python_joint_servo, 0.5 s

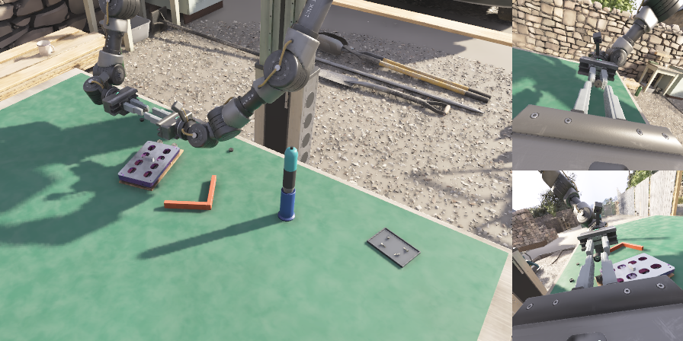R joints 30 33 -99 42 43 79 -112, 399 -213 136, 0 100 0, 100 0 -1, 14. L joints 32 -1 -90 43 -1 47 -149, 400 -172 137, 0 -100 -1, -100 0 0, 24. Torso joints 945. Base. Camera 1251 795 926, -65 -43 -63, -57 82 2
right.servo_j([0.521, 0.575, -1.733, 0.730, 0.754, 1.374, -1.962])
right.gripper.move(0.014)
left.servo_j([0.555, -0.009, -1.564, 0.743, -0.014, 0.812, -2.595])
left.gripper.move(0.024)
torso.move(0.945)
base.move(0.000, 0.000, 0.000)

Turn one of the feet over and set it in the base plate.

right.servo_j([0.833, 0.682, -2.253, 1.093, 0.684, 0.895, -2.089])
right.gripper.move(0.011)
left.servo_j([0.598, 0.184, -1.558, 0.931, -0.028, 0.826, -2.559])
torso.move(0.943)
